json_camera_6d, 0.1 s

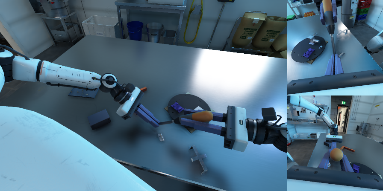R 147 74 462, -87 -13 47, 44 -62 65, 34. L 52 119 569, 72 64 26, -38 68 -62, 3. Base. Head 33 48. Camera 1305, 0 -68 -74
{"right": {"position": [0.147, 0.074, 0.462], "rotation": [-0.203, -0.773, -0.601, 0.442, -0.620, 0.648], "gripper": 0.034}, "left": {"position": [0.052, 0.119, 0.569], "rotation": [0.575, -0.350, -0.740, -0.383, 0.684, -0.621], "gripper": 0.003}, "base": [0.000, 0.000, 0.000], "head": [0.571, 0.829]}

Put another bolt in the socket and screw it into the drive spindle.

{"right": {"position": [0.149, 0.074, 0.459], "rotation": [-0.203, -0.775, -0.599, 0.440, -0.619, 0.651], "gripper": 0.000}, "left": {"position": [0.056, 0.117, 0.565], "rotation": [0.565, -0.356, -0.745, -0.383, 0.686, -0.618], "gripper": 0.006}, "base": [0.000, 0.000, 0.000], "head": [0.569, 0.829]}
